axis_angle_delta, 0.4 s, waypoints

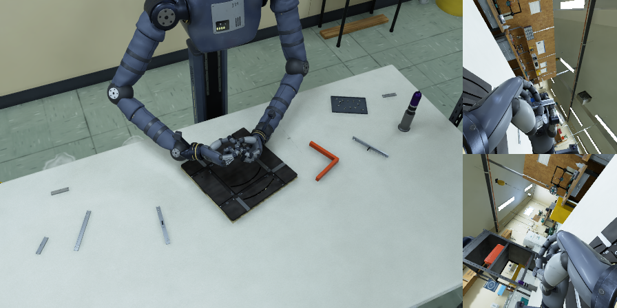R 491 -121 189, 0 95 30, 100 0 0, 0, tips 18 36 106, 19 58 107, 7 44 67, -10 42 59, -21 40 54. L 495 -130 169, 5 -90 43, -100 -6 -2, 2, tips 18 -34 106, 19 -59 107, 6 -44 63, -10 -41 57, -21 -41 52. Base. Camera 1434 -554 1369, -59 25 -77, 40 92 0

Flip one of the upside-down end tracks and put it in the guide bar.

right position: 0.0 0.0 0.0; rotation: 0.59 0.78 0.20 0.1; gripper: 0.1; thumb: 0.0 -0.1 0.0; index: 0.0 0.1 0.0; middle: 0.0 0.0 0.0; ring: 0.0 0.1 -0.1; little: 0.0 0.0 0.0
left position: 0.0 0.0 0.0; gripper: 0.1; thumb: 0.0 -0.5 -0.3; index: 0.0 0.4 -0.2; middle: 0.0 -0.1 0.0; ring: 0.0 0.0 0.0; little: 0.0 0.0 0.0
